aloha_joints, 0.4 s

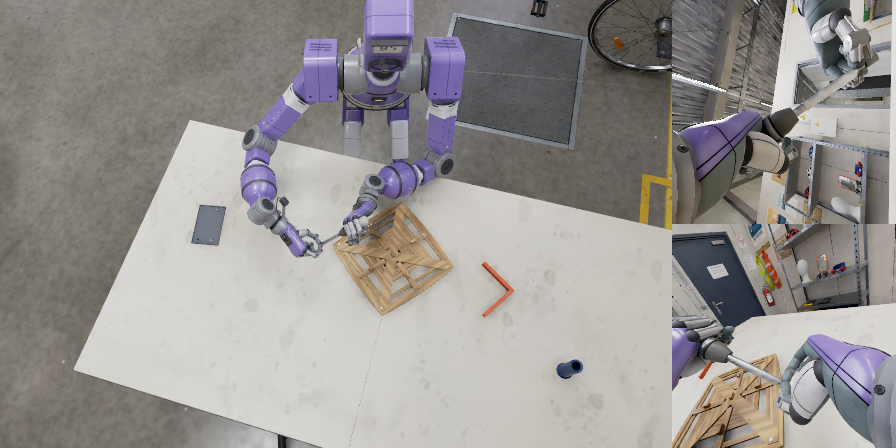R joints 57 45 -15 91 95 -61 15, 558 -191 121, -14 81 -58, 99 17 0, 0, tips 17 41 106, 19 53 108, 6 45 65, -10 42 58. L joints 59 6 -54 103 -66 -44 27, 599 -71 214, 97 22 -13, -25 68 -69, 0, tips 35 -64 102, 20 -39 67, 5 -38 66, -10 -35 60. Torso joints 356. Base. Camera 1170 -88 1689, -40 -4 -92, -1 100 -3
[1.032, 0.105, -0.941, 1.792, -1.144, -0.766, 0.477, 0.00, 0.035, -0.064, 0.102, 0.020, -0.039, 0.067, 0.005, -0.038, 0.066, -0.010, -0.035, 0.060, 0.992, 0.784, -0.258, 1.580, 1.664, -1.070, 0.256, 0.00, 0.017, 0.041, 0.106, 0.019, 0.053, 0.108, 0.006, 0.045, 0.065, -0.010, 0.042, 0.058, 0.356, 0.000, 0.000, 0.000]

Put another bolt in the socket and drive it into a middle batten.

[1.031, 0.101, -0.942, 1.790, -1.147, -0.770, 0.475, 0.00, 0.034, -0.064, 0.102, 0.020, -0.047, 0.057, 0.005, -0.046, 0.059, -0.011, -0.043, 0.054, 0.996, 0.781, -0.262, 1.582, 1.660, -1.068, 0.260, 0.00, 0.018, 0.044, 0.104, 0.019, 0.051, 0.105, 0.006, 0.045, 0.064, -0.010, 0.042, 0.058, 0.356, 0.000, 0.000, 0.000]
